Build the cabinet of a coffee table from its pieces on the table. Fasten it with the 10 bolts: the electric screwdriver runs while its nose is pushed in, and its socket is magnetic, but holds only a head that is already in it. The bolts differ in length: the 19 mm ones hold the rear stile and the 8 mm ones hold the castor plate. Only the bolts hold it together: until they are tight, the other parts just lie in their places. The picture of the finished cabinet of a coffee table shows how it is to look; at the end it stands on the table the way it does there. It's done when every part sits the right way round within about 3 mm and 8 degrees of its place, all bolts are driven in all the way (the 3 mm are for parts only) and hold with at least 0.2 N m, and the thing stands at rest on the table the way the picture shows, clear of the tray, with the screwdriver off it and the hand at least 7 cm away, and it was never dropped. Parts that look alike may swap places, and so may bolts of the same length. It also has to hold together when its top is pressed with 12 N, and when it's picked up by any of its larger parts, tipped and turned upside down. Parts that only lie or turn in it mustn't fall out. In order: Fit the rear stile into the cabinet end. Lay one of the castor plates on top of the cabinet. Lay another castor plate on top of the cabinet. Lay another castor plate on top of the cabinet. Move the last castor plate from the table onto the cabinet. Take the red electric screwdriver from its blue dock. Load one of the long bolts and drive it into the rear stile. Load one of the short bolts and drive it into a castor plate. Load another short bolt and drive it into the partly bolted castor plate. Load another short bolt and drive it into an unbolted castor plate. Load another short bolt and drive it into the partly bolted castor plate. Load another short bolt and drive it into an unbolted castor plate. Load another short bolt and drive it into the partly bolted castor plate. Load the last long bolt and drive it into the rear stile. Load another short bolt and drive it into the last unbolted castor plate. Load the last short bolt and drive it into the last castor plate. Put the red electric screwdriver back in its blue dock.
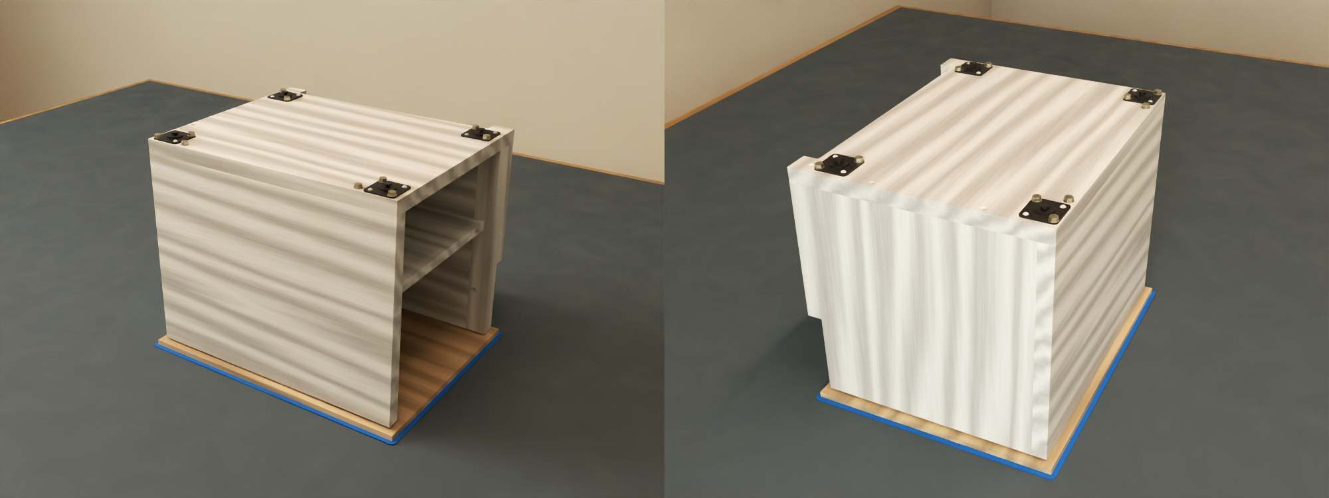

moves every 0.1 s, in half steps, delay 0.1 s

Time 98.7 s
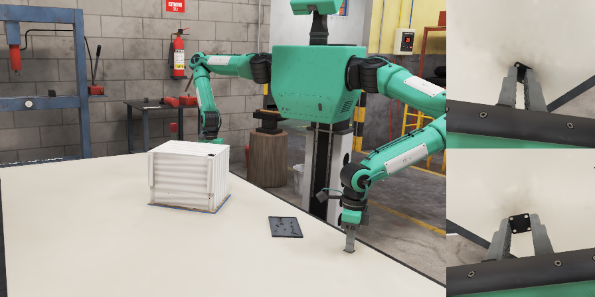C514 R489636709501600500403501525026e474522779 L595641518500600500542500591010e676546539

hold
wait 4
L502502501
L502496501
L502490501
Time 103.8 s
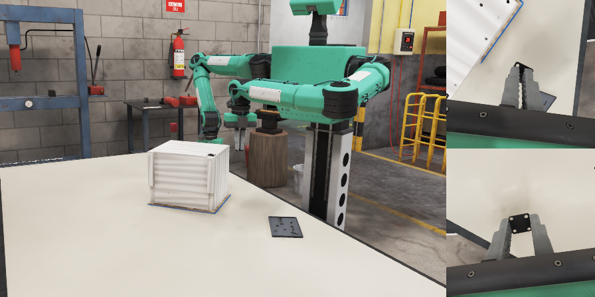C514 R489636709501600500403501525026e474522780 L515589613500600500599500515005e584537550

L453476567501518502500
L463488551501514502500
L473500535501512502500
L484508522501508502500
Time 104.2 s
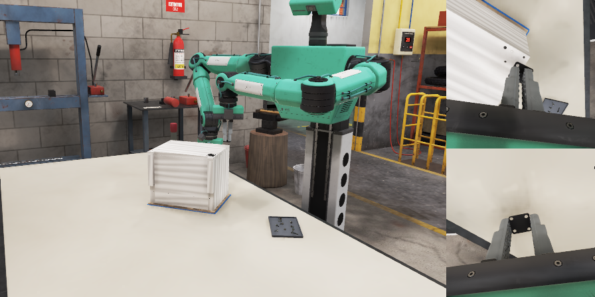C514 R489636709501600500403501525026e474522780 L506586625500600501600500504005e573535559

L493512512
L499510504
L502506499500500500500
hold
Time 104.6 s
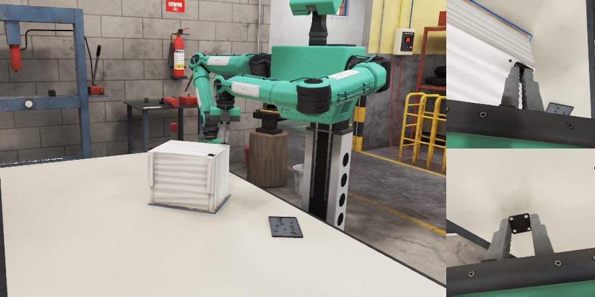C514 R489636709501600500403501525026e474522780 L504589626499600501600501502005e572537561

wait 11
L502500499
hold
L502502499
L502502499
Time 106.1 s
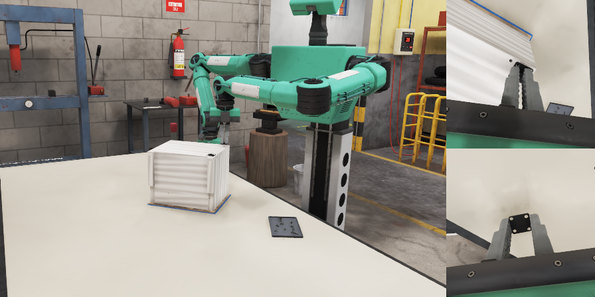C514 R489636709501600500403501525026e474522780 L504589626499600501600500502005e572537561

L504504499
L503506497
L503506497
L502504499
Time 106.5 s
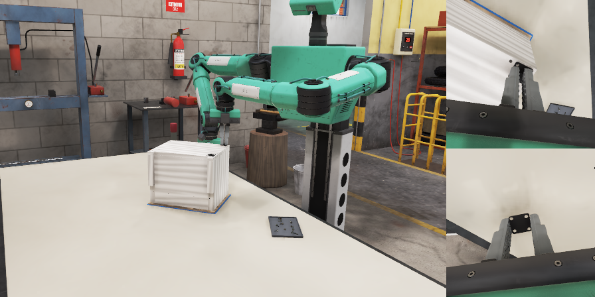C514 R489636709501600500403501525026e474522780 L504591625499600501600501502005e572538561

L502504501
hold
hold
hold
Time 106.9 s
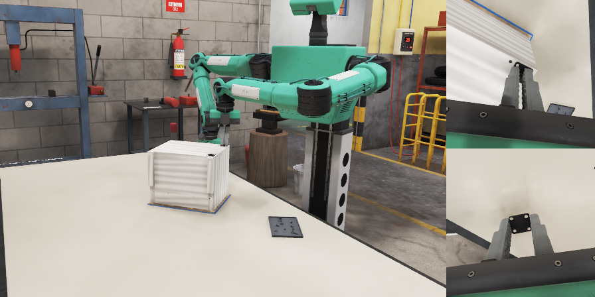C514 R489636709501600500403501525026e474522780 L504591625500600501600500502005e572538561

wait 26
L502502499500500500514
R501490498499500498500 L502502499500500500508
R498478494498500494500
R495460491497500490500 L502496501
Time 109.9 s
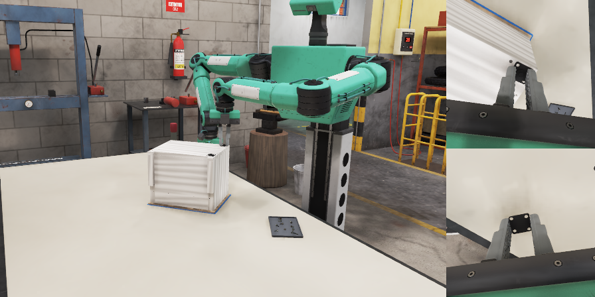C514 R488634708503600500403503525026e476521781 L504591625500600501600500502014e572538561

R491444486495500485500 L502490501
R488424483494500479500 L504480501502498506500
R485408479492500475500 L508472498503494510515
R484400476492500473500 L509468495507486517500e524490476
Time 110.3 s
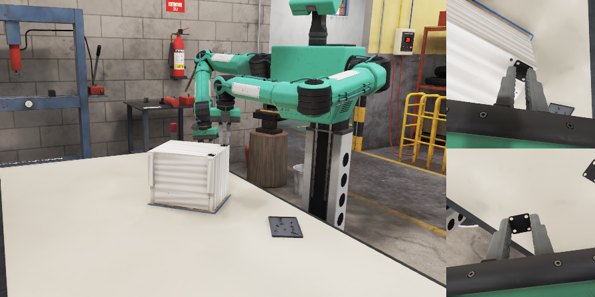C514 R485619705517598495405518524026e483517787 L504587625496600502600503504018e573537559

R484402476491500471500e519502515 L510468493510478524500
R480402477493502469500 L510474491514470531500
R481404479493502471500 L512482492520466538500
R484406476493500471500 L514484491525464540500
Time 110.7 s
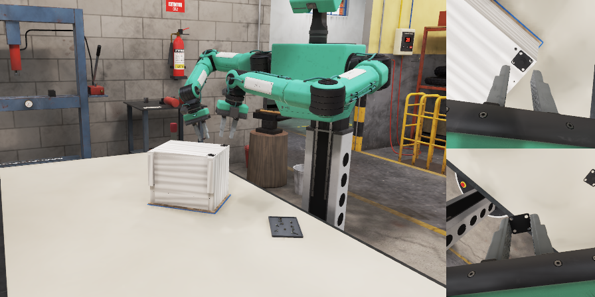C514 R482600700535593490410536524026e486517790 L506583624477597507595520522028e580536553

R487406471491500469500 L516482491528462544500
R489416457491500469500e467518475 L518482490532464543500
R491432444493500471500 L516480491534466542500
R495448428493500471500 L518480490537468539500
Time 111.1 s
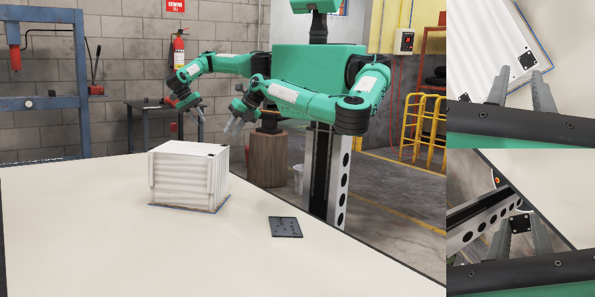C514 R478580691556581484421558520026e481520786 L509578622442580516572541556028e602552544

R499460415493500471500 L518480490539470540500
R504468405491500471500 L520480490541474540500
R507472400491500471500 L520478490545476538500
R509474399491502471500 L521478487547480538500
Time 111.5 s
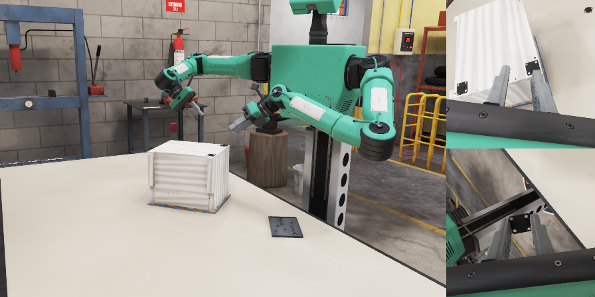C514 R478574674571568481434573517026e470522775 L512574620421557522549539578028e617566544

R511476398491502471500 L521478487548482540500
R519480398491502471500 L520478490549484537500
R530484399491500471500 L519480492547488536500
R537492403491502471500 L512484492541492531500
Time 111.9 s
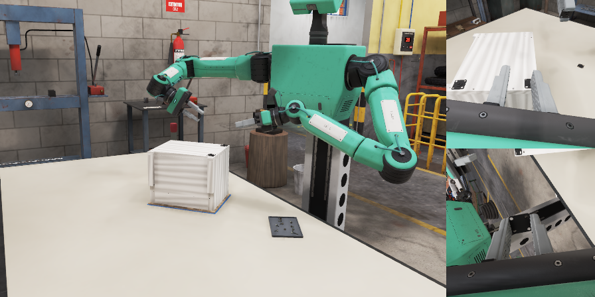C514 R482569649585547477454588512026e456526752 L517569617405520525529516594028e643590557

R543498407493502471500 L505486494533496525500
R551500413493502471500 L498490499525498520500
R560500421491500471500 L492494500516498512500
R567498431492502473500e486532435 L492496502508498506500
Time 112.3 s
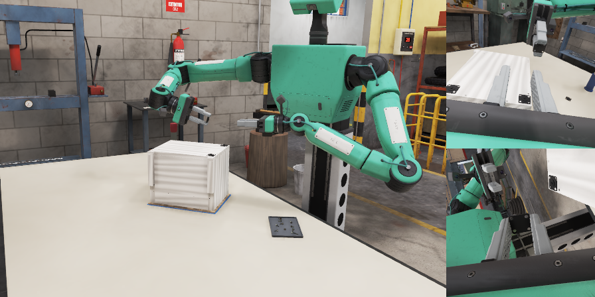C514 R492569631593527475474596507026e450533735 L516567616403501525525501597028e649599567

R572494440492502473500 L492498502
R568492456493502477500 L497498503
R558492470494502481500
R541494483496500489500
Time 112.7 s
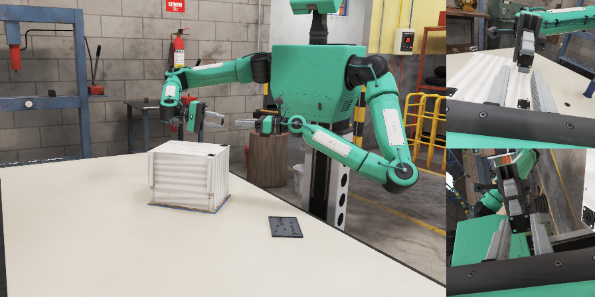C514 R505568621596510473490599503026e449538727 L515567616403500525525501597028e648601569

R528494489498500492500
R513496494
hold
hold
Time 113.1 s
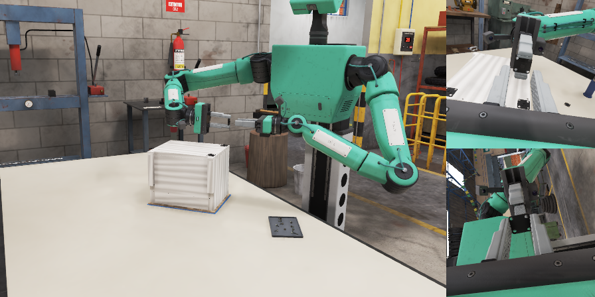C514 R509567619596505473495600502026e449541724 L515567617403500525525501597028e648601569

hold
R504498501
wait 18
L501498502500500500482
L497498503499500496500
L489498505498500494500
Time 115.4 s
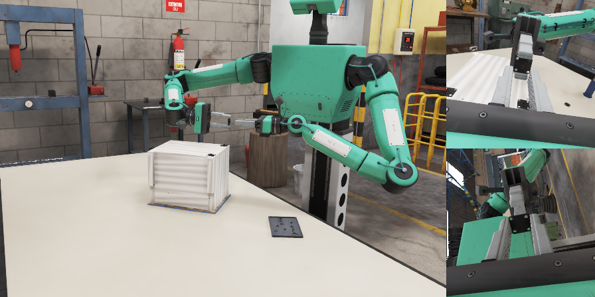C514 R509567619596505473495600502026e449541724 L514567617403501525525501597010e647600569

L481498508497502490500
L480498510496502489500
L484496509498500492500
L488498508499500496500
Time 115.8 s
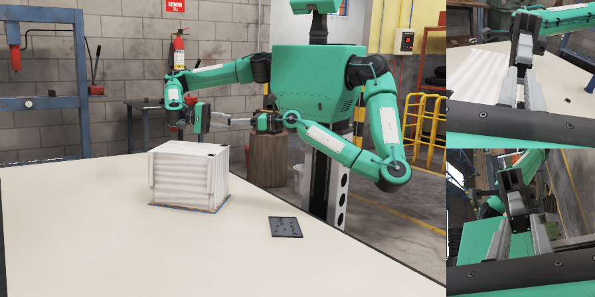C514 R509567619596505473495600502026e449541724 L510567618404508525526501597010e641599566

L491498505
L496498501
hold
L501498502
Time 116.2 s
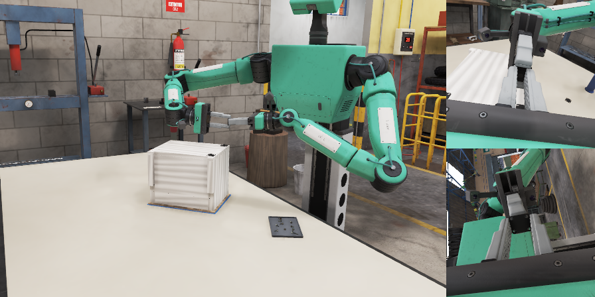C514 R509567619596505473495600502026e449541724 L508567619404509525526501597010e637599566

L501498502500500500490
hold
hold
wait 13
R506498500500500500514
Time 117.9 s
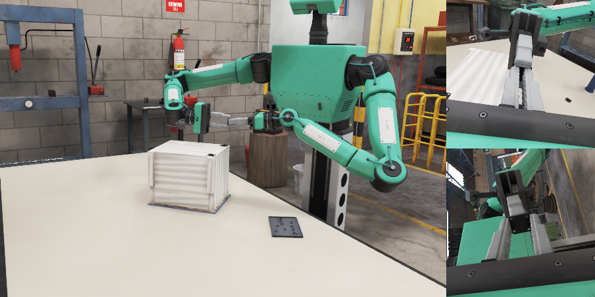C514 R509567619596505473495600502026e449541724 L508567619404509525526501597005e637599566

R506498500500500500509
hold
hold
L504498501
R497500503 L510498497
